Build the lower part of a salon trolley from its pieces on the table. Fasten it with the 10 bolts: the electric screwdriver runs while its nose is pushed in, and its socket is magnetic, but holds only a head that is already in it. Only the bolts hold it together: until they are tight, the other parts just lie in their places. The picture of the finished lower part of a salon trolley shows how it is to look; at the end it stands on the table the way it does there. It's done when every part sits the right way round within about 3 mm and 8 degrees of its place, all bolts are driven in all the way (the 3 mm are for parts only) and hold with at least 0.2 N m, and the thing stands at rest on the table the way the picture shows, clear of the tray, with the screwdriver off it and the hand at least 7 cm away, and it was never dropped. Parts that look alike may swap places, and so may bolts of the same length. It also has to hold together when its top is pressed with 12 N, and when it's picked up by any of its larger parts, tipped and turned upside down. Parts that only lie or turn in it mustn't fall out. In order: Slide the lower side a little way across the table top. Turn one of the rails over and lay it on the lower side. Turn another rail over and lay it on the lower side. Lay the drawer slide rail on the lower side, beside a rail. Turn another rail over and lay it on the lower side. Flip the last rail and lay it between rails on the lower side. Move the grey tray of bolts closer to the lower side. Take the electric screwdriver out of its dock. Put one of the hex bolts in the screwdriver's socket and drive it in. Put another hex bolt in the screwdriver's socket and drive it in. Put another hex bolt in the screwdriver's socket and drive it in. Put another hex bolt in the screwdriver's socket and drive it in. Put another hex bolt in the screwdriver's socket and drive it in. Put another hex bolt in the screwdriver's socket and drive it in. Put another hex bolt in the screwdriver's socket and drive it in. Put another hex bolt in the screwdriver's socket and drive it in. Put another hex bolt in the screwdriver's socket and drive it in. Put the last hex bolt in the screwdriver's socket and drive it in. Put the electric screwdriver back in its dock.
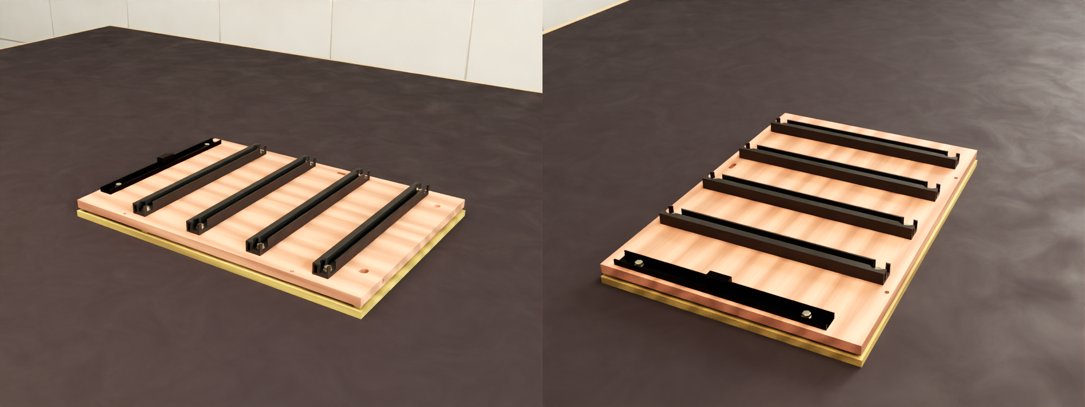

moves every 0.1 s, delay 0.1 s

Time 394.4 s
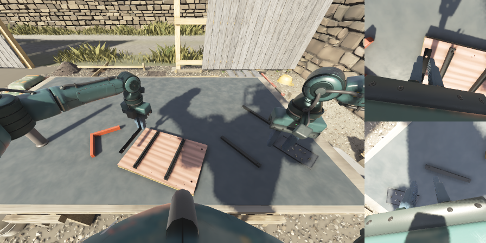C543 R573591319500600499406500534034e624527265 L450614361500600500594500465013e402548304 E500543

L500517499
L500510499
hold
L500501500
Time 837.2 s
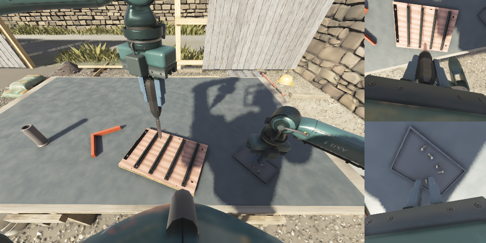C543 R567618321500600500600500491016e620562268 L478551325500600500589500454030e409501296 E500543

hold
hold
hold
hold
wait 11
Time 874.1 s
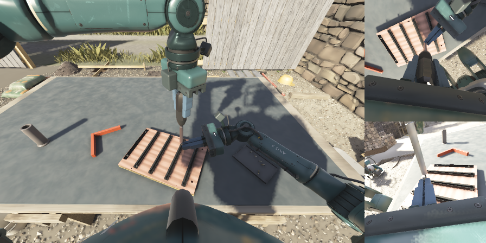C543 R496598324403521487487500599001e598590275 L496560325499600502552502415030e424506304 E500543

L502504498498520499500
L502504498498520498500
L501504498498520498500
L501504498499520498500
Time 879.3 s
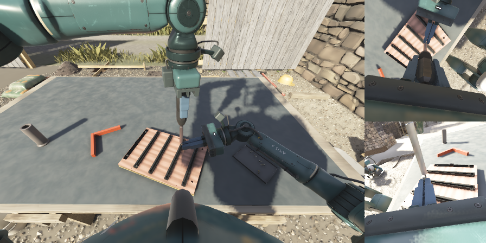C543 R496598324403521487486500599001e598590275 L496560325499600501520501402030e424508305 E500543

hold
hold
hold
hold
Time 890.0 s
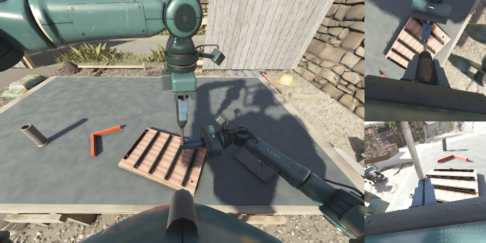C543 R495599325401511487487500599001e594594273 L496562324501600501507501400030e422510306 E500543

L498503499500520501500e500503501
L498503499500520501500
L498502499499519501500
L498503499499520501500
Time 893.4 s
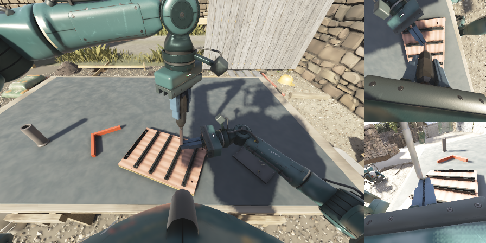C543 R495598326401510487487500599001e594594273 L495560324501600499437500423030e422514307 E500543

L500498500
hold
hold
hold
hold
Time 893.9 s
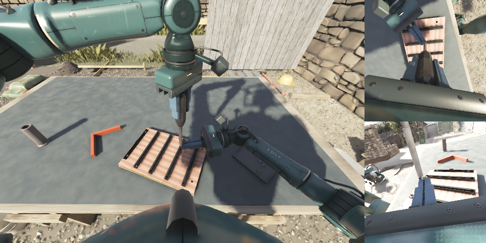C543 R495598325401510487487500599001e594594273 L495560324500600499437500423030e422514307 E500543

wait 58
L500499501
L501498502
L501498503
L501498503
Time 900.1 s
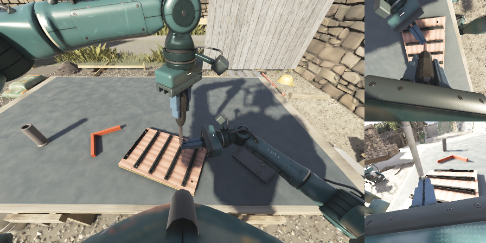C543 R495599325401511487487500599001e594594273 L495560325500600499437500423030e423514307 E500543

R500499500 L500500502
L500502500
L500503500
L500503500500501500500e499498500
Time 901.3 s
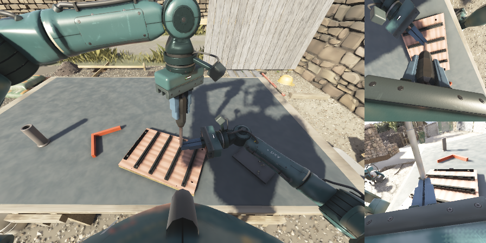C543 R495599325402511487487500599001e594594273 L495562325500600499430500428030e422516308 E500543

L500501500500480500500
L500501500500480500500
L500501500500480500500
L501502500500480500500
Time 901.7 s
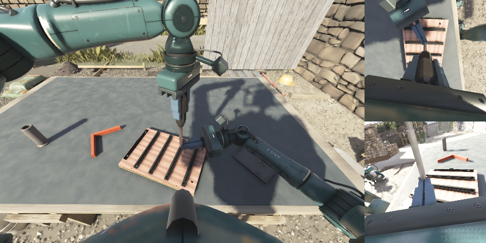C543 R495599325401511487487500599001e594594273 L495562325501600499450500413030e422514307 E500543

L501502500500480500500e501495498
L500501500500480500500
L500501500500481500500
L500501500500481500500
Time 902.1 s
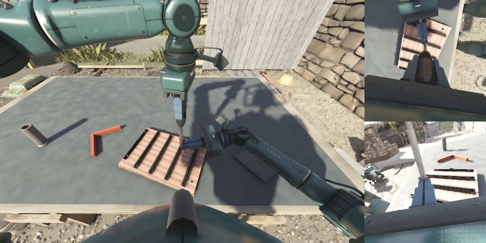C543 R495599325401511487487500599001e594594273 L495561325501600500476500403030e422512307 E500543

L500502500500480500500
L500501500500480500500
L500501500500480500500e500494498
L500501500500480500500
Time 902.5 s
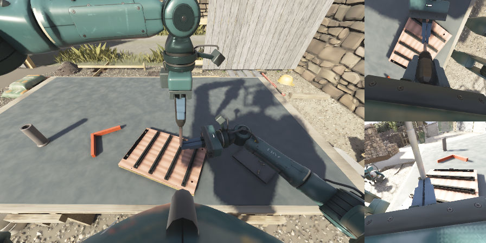C543 R495599325401511487487500599001e594594273 L495562325501600500504500400030e422511306 E500543

L500502500500480500500
L500502500500482500500
L500502500500493500500
L500502500500506500500
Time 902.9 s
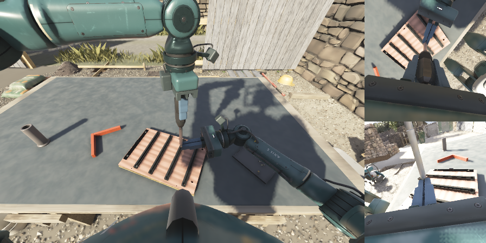C543 R495599325401511487487500599001e594594273 L495562326501600500529500404030e422509305 E500543

L500503500500509500500
hold
hold
hold
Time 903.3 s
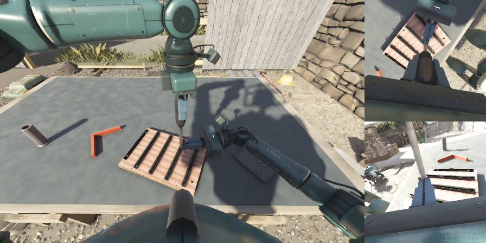C543 R495599325402511487487500599001e594594273 L495562326501600500520500402030e422510306 E500543

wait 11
L500500500
L500498500
L500497500
L500496500
L501496500
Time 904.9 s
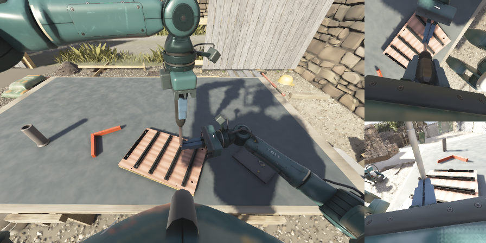C543 R495599325401511487487500599001e594594273 L495561326501600500520500402030e422510306 E500543

L501496500
hold
hold
hold
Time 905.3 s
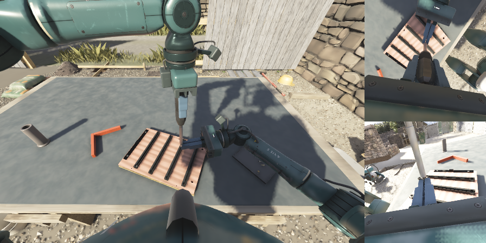C543 R495599325401510487487500599001e594594273 L495560326501600500520500402030e423509306 E500543

hold
hold
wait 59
L499501499
L499502499
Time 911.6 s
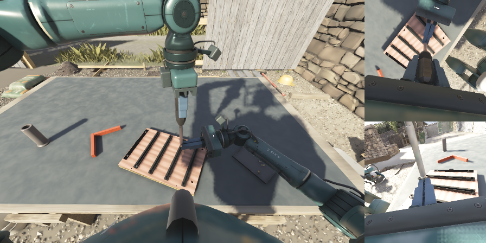C543 R495599325401510487487500599001e594594273 L495561326501600500520500402030e422509306 E500543

L500503500500501500500
L500502500500506500500e501499500
L500502500500512500500
L500501500500516500500
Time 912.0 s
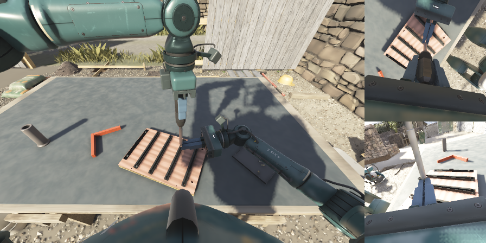C543 R495599325401511487487500599001e594594273 L495562326501600500512500401030e422510306 E500543

L500501500500516500500
L500501500500505500500
L500501499500491500500
L500500500500483500500
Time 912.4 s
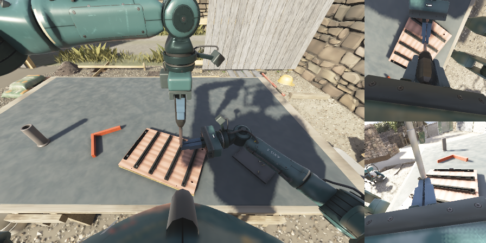C543 R495599325401511487487500599001e594594273 L495562326501600500502500400030e422511306 E500543

L500500500500481500500e501494497
L500500500500480500500
L500500500500480500500
L500500500500481500500
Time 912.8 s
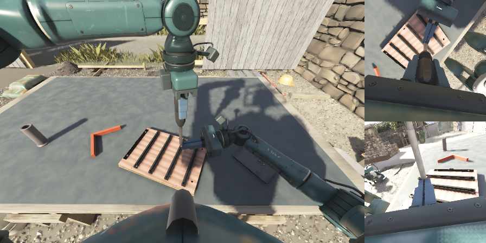C543 R495599325401511487487500599001e594594273 L495561326501600500529500404030e422509305 E500543

L500501500500481500500
L500501500500481500500
L500501500500481501500
L500500500500481501500e502493497
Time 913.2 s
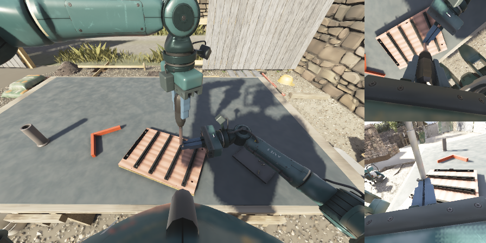C543 R495598325401511487487500599001e594594273 L495562326501600500554500416030e422508305 E500543

L500500500500481500500
L499499500500481500500
L499499500500481500500
L500499500500481500500
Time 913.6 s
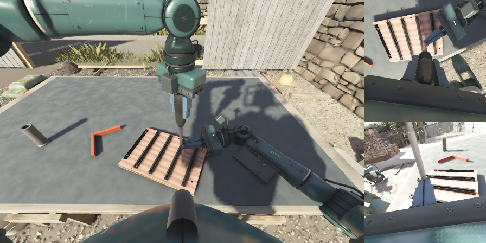C543 R495598325401511487487500599001e594594273 L495562326501600501578500437030e423505304 E500543

L500500500500481500500
L500500500500481501500e502493497
L500500500500481500500
L500500500500492500500
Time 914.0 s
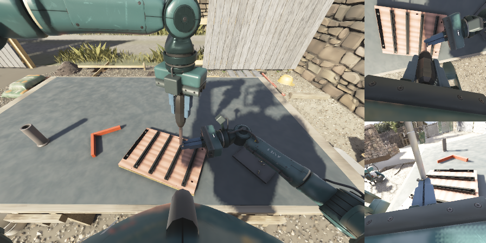C543 R495598325401511487487500599001e594594273 L495562326500600501590500457030e423504303 E500543

L500500500500506500500
L500500500500510500500
hold
hold
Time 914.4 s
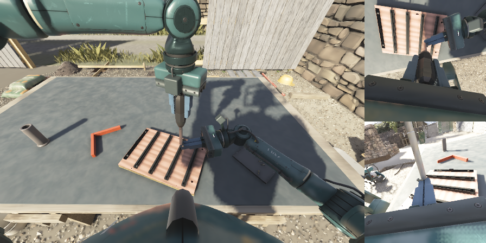C543 R495599325401511487487500599001e594594273 L495562326500600501589500454030e423504303 E500543

hold
hold
hold
hold
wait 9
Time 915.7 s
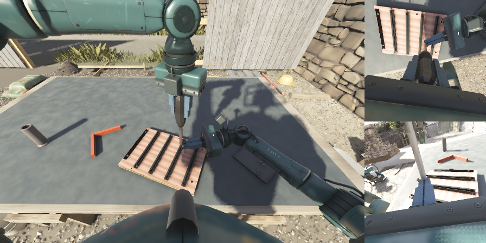C543 R495599325401511487487500599001e594594273 L495562326500600501589500454030e423504303 E500543

hold
hold
hold
hold
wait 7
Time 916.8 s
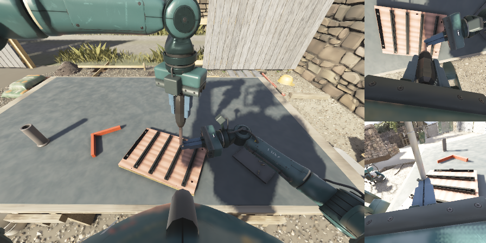C543 R495599325401511487487500599001e594594273 L495562326500600501589500454030e423504303 E500543

hold
hold
hold
hold
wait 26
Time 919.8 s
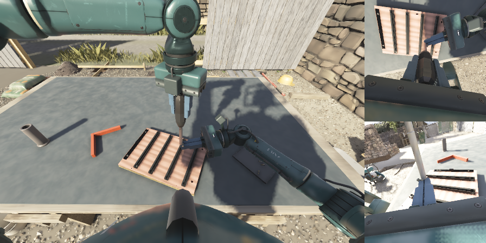C543 R495599325401511487487500599001e594594273 L495562326500600501589500454030e423504303 E500543

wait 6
R500500499500500500514
R500500499500500500509
R500500500 L500500500
hold
hold
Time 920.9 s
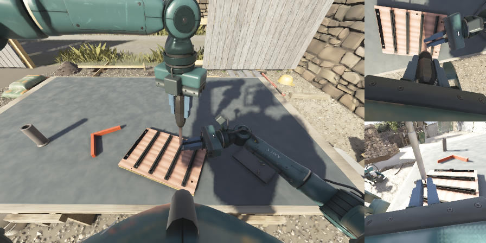C543 R495599325401511487487500599009e594594273 L495562326500600501589500454030e423504303 E500543

hold
hold
hold
R501500500
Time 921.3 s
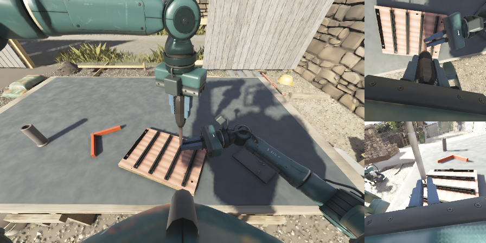C543 R495599325401511487487500599009e594594273 L495562326500600501589500454030e423504303 E500543

R505500500499500500500
R511499501498501499507 L500498500
R518500501495504498500 L499497502
R523501501491508496500 L497497505
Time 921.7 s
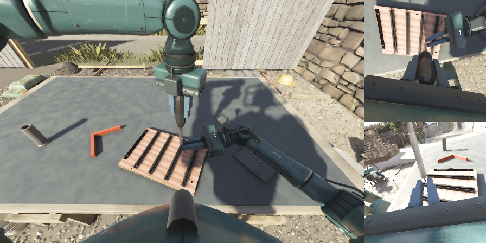C543 R498598326401511488488502599016e597593271 L495562326500600501589500454030e423504303 E500543

R525503500485512493500 L491501512
R526504499481516491500 L484506520
R526506499478518489500 L477512529e489509502
R527506498476519489500 L472515536
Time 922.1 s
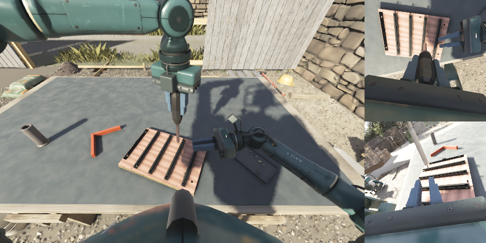C543 R508600326402521503508525597016e610585264 L490563332500600501589500454030e420507304 E500543

R527506498475520489500 L469516540
R527507497476519489500 L469517540
R527506497476519489500 L470517539e494514503
R528507497476520489500 L471518537
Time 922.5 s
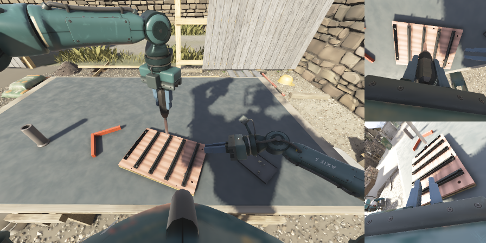C543 R518602325409538517535549580016e618574260 L479570346501600500589500454030e416512305 E500543

R528507496475520489500 L476519530
R528507495475520489500 L483520522
R528507494475519489500 L491518512
R529506494475519488500 L496516505
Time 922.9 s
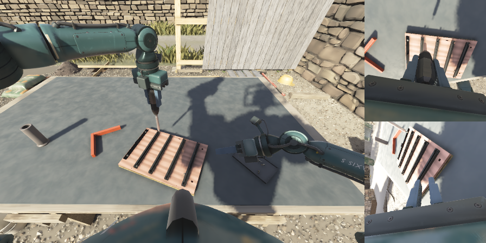C543 R531605323425561524565564540016e625559257 L469579360500600500589500454030e415519307 E500543

R529506494476519488500 L499510502
R528506493476520489500 L500505500
R529507492475520489500 L501501500
R529507492475520489500
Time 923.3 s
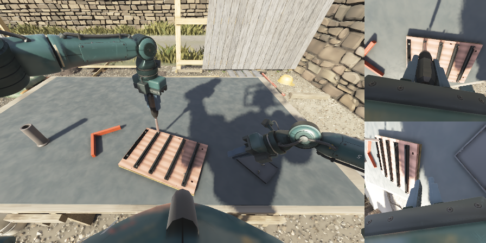C543 R542608320440578519580560503016e626556256 L468583360500600500589500454030e415521307 E500543

R528506492476519489500
R528505491476519488500
R528504490475519488500
R527504490475520489500
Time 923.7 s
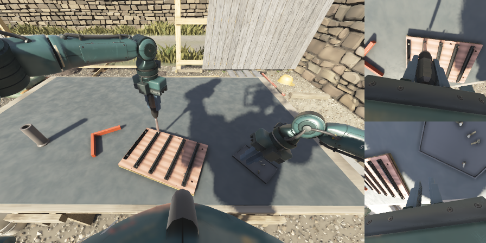C543 R555610317460591501582537457016e626555259 L468583360500600500589500454030e415521307 E500543

R525505491477518490500
R523507492480516490500
R518510494484513492500
R512512496489509494500
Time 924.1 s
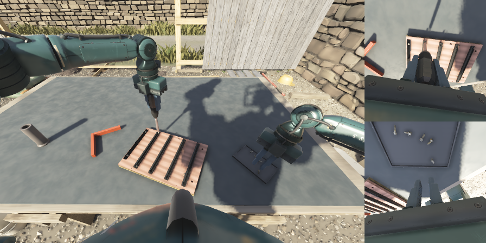C543 R565613313470593480571508430016e624556262 L468583360500600501589500454030e415521307 E500543

R506511498494504497500
R502509499498501499500
hold
R500502500
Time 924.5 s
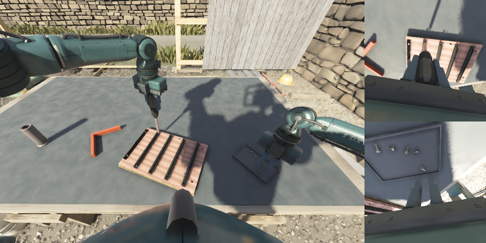C543 R568617312473593474567499426016e623557263 L468583360500600501589500454030e415521307 E500543

hold
hold
hold
hold
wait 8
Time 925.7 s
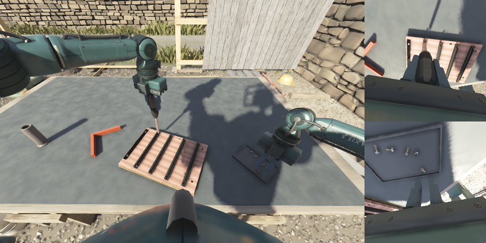C543 R568617312473593475567499426016e623557264 L468583360500600500589500454030e415521307 E500543

hold
hold
hold
hold
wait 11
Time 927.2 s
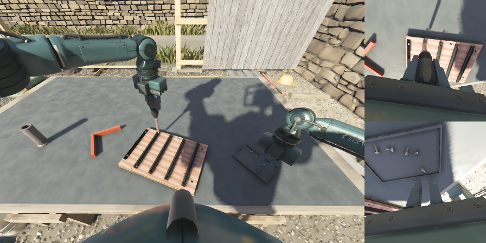C543 R568617312473593475567499426016e623557264 L468583360500600500589500454030e415521307 E500543

hold
hold
hold
hold
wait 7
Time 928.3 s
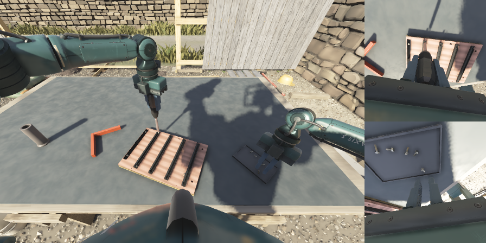C543 R568617312473593475567499426016e623557264 L468583360500600501589500454030e415521307 E500543

hold
hold
hold
hold
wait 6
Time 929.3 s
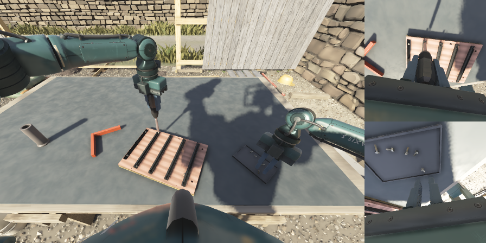C543 R568617312473593475567499426016e623557264 L468583360500600500589500454030e415521307 E500543

hold
hold
hold
hold
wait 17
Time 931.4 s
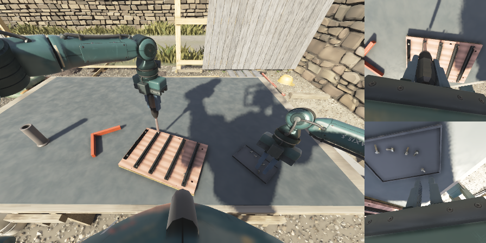C543 R568617312473593475567499426016e623557264 L468583360500600500589500454030e415521307 E500543

hold
hold
hold
hold
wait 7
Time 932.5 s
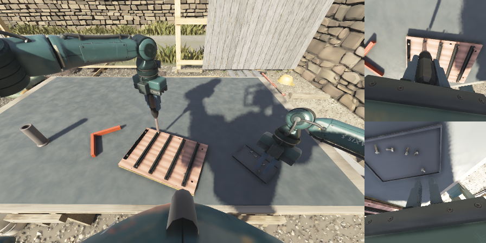C543 R568617312473593475567499426016e623557264 L468583360500600500589500454030e415521307 E500543

hold
hold
hold
hold
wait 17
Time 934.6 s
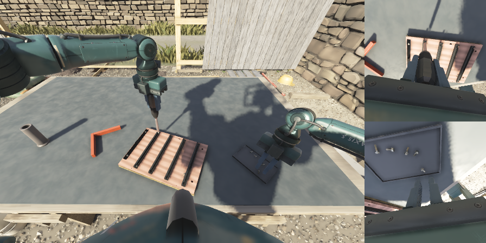C543 R568617312473593475567499426016e623557264 L468583360500600500589500454030e415521307 E500543

hold
hold
hold
hold
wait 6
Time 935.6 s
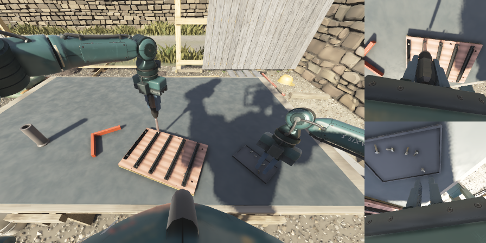C543 R568617312473593475567499426016e623557264 L468583360500600500589500454030e415521307 E500543

hold
hold
hold
hold
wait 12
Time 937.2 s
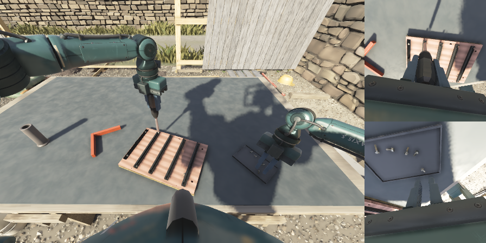C543 R568617312473593475567499426016e623557264 L468583360500600501589500454030e415521307 E500543

hold
hold
hold
hold
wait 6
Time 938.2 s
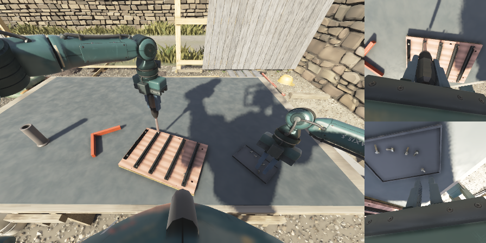C543 R568617312473593475567499426016e623557264 L468583360500600500589500454030e415521307 E500543

hold
hold
hold
hold
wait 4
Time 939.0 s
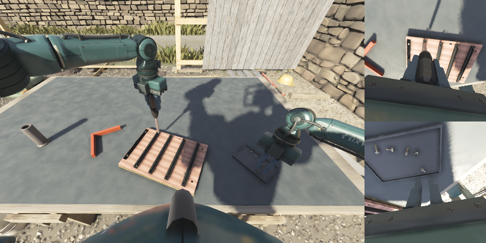C543 R568617312473593475567499426016e623557264 L468583360500600500589500454030e415521307 E500543

hold
hold
hold
hold
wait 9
